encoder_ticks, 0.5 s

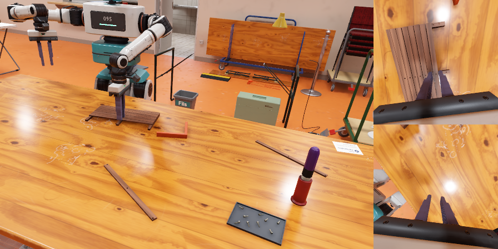R joints 91 61 -81 123 -84 98 22, 375 -250 178, 0 0 -100, 64 -77 0, 30. L joints 97 25 -126 62 -67 64 120, 583 235 28, 0 0 -100, 100 0 0, 21. Torso joints 323. Base. Camera 1671 690 570, -89 -12 -44, -16 98 7
3086,2744,1123,3443,1090,3161,2299,30,3150,2333,613,2758,1285,2780,3412,21,323,0,0,2048

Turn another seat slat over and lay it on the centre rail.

3086,2743,1123,3443,1090,3161,2299,30,3173,2339,618,2768,1290,2801,3413,44,323,0,0,2048
